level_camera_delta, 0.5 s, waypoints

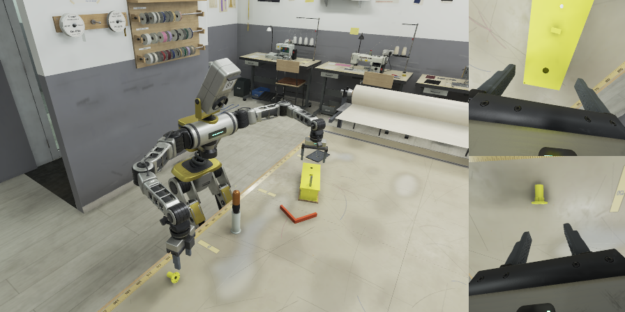R -176 856 794, 0 100 1, 43 -1 90, 59. L 450 835 1508, 0 100 1, -97 0 25, 109. Base. Camera 982, 0 48 88, 100 -1 0

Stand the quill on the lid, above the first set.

R485533483499522500500 L500500500499500500500 B500500500
